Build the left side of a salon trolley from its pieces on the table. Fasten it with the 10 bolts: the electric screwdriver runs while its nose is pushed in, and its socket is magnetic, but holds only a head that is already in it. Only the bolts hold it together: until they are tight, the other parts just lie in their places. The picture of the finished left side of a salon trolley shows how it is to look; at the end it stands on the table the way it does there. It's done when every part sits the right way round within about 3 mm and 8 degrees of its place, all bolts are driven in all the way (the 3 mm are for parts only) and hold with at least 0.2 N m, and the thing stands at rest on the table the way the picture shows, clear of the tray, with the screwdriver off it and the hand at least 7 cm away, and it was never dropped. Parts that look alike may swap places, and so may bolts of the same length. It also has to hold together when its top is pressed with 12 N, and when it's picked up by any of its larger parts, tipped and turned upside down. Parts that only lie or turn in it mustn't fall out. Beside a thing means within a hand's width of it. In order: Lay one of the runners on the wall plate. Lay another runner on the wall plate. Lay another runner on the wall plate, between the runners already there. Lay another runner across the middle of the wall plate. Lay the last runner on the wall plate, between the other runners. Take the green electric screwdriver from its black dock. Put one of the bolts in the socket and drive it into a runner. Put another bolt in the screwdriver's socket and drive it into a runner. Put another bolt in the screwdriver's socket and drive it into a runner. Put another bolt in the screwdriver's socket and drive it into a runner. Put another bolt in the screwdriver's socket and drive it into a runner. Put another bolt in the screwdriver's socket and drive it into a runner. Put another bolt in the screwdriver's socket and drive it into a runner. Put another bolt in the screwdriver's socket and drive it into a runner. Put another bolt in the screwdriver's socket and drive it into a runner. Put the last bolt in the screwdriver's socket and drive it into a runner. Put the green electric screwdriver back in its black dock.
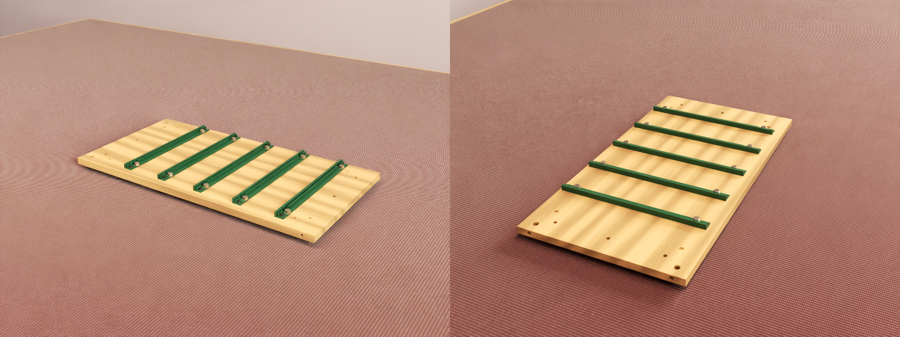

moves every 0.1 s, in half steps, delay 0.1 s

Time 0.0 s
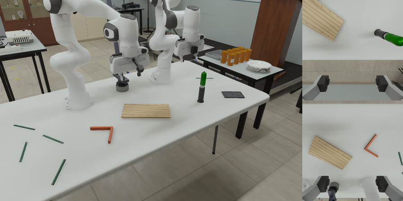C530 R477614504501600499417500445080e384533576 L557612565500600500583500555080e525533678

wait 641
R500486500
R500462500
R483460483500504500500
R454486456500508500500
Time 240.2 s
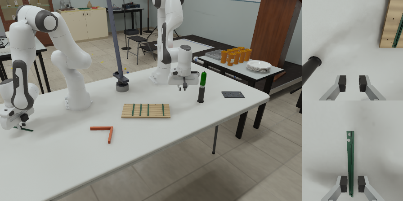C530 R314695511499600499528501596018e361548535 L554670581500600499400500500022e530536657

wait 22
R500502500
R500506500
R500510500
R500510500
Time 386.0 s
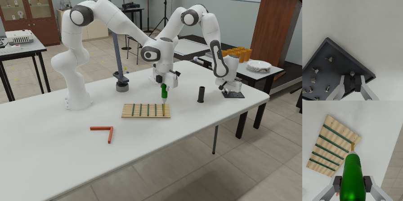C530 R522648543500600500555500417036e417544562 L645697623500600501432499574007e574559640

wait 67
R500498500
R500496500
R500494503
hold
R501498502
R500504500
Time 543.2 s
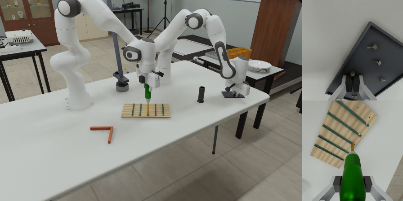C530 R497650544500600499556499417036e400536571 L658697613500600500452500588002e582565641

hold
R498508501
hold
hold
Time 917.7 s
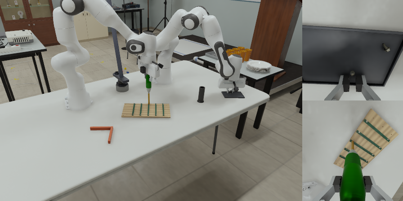C530 R497648575498600498555499417036e397535579 L652697626500600500400500495010e574562635

R500502500
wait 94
R500502500
R500504500
R500508500 L500502500
R497508500
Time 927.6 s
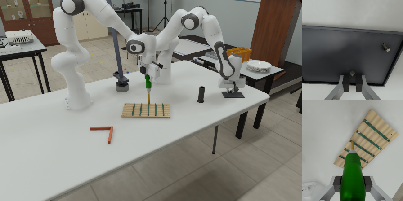C530 R497648575498600498555499417036e397535579 L652697626500600500400500495010e574562635

R497508500 L500502500500500500497
hold
hold
L500500500500500500497
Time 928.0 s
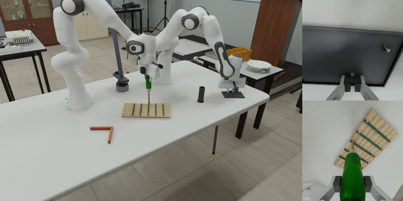C530 R497649575498600498555499417036e398535579 L652698626500600500400500495004e575563635

hold
hold
hold
hold
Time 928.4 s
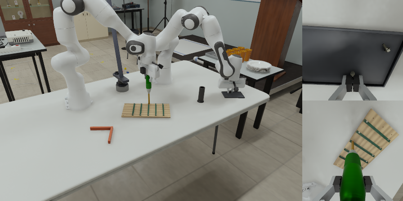C530 R497649575498600498555499417036e398535579 L652698626500600500400500495002e575563635

L500500500500500500508
R498506501
hold
hold
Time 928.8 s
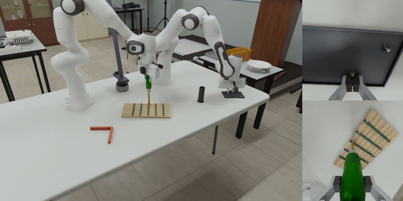C530 R497649575498600498555499417036e398535579 L652698626500600500400500495002e575563635

R499506498 L500500500500500500508
hold
hold
R498506501
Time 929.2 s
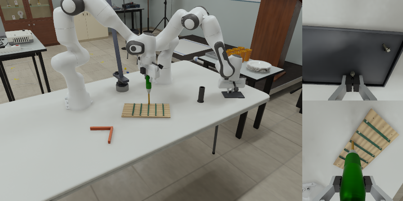C530 R497649575498600498555499417036e398535579 L652698626500600500400500495002e575563635

hold
hold
R499506498
hold
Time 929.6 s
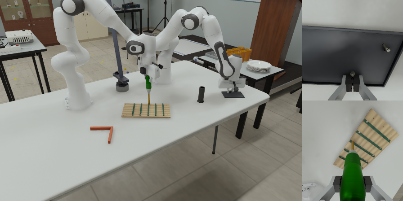C530 R497649576498600498555499417036e398535579 L652698626500600500400500495002e575563635

hold
R498506501
hold
hold
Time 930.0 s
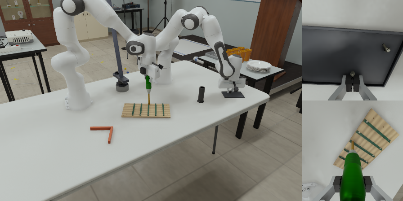C530 R497649575498600498555499417036e398536578 L652698626500600500400500495002e575563635

R499506498
hold
hold
R497506500
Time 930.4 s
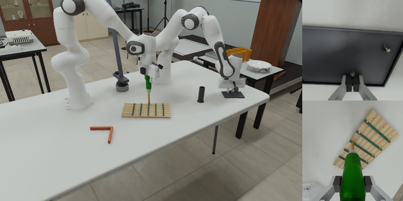C530 R497650575498600498556499417036e398536578 L652698626500600500400500495002e575563635

hold
hold
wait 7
Le491506484
hold
